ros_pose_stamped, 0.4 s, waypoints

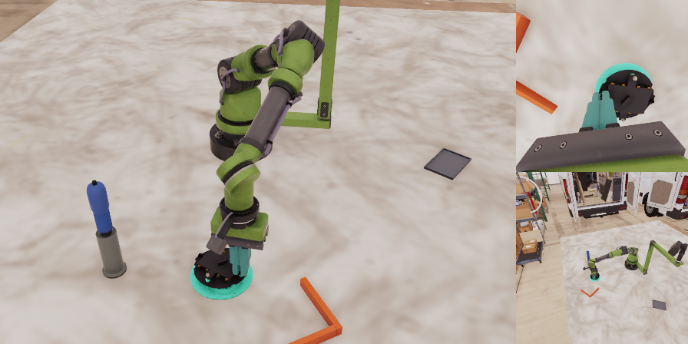R 490 79 53, 0 0 -100, -10 -100 0, 5. Camera 1184 208 787, -80 -11 -59, -13 99 0
pose: {position: {x: 0.4904, y: 0.0790, z: 0.0534}, orientation: {x: 0.999, y: -0.050, z: 0.001, w: 0.001}}
gripper: {position: 0.0047}

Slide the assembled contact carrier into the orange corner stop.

pose: {position: {x: 0.4902, y: 0.0788, z: 0.0563}, orientation: {x: 0.999, y: -0.049, z: 0.001, w: 0.002}}
gripper: {position: 0.0171}
